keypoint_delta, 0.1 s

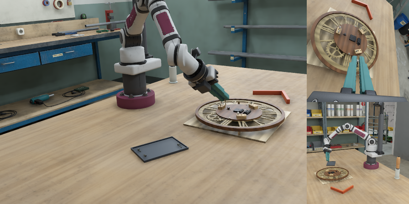R 207 305 934, 61 66 43, 78 -41 -48, 6. Camera 428, -2 31 95, 100 6 0

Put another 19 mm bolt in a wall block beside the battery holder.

R511513500518476511506483513
